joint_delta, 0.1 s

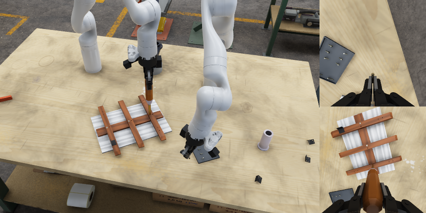R joints 51 29 -2 83 1 67 -125, 362 69 225, 1 1 -100, -95 -31 -1, 30. L joints 6 43 12 82 -22 59 -50, 598 275 109, -2 -19 -98, 90 -43 6, 2. Camera 1254 307 1014, -69 -15 -71, -21 98 0

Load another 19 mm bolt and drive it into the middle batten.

R500504500505500495500470 L467526454419507548609498
